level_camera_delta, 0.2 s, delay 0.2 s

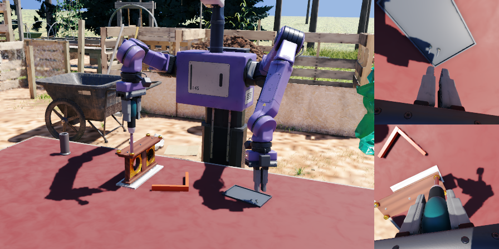R -182 324 1223, 0 100 0, -60 0 -80, 35. L 255 529 1119, 2 98 -19, 99 1 13, 11. Base. Camera 593, 1 27 96, 100 -2 0

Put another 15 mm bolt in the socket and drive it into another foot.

R500499499500500500490 L499505499498500499500 B500500500
